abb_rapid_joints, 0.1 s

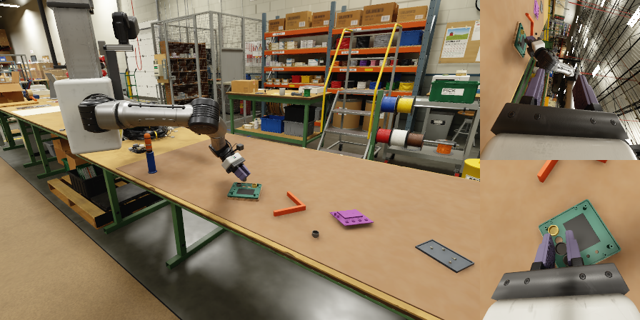R joints 92 30 -127 100 45 -89 -43, 571 -269 70, 46 -61 -64, -80 -60 0, 22. L joints 61 54 -81 112 8 15 -30, 510 101 216, 33 -94 0, -1 0 100, 50. Torso joints 282. Base. Camera 170 -1258 537, 34 88 -35, 93 -37 -2
T_ROB_R: MoveAbsJ [91.9,30.4,-126.7,100.3,45.2,-88.7,-42.6], vmax, fine, tool0;
T_ROB_R: g_MoveTo 21.5;
T_ROB_L: MoveAbsJ [61.3,54.3,-80.9,111.9,8.0,14.6,-29.8], vmax, fine, tool0;
T_ROB_L: g_MoveTo 50.4;
Set_torso [281.7];
Set_base [0.0,0.0,0.0];

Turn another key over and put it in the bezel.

T_ROB_R: MoveAbsJ [91.2,30.2,-126.8,99.7,44.8,-88.4,-42.4], vmax, fine, tool0;
T_ROB_R: g_MoveTo 14.7;
T_ROB_L: MoveAbsJ [61.2,54.3,-80.8,112.0,8.0,14.6,-29.8], vmax, fine, tool0;
Set_base [-0.1,0.1,0.0];
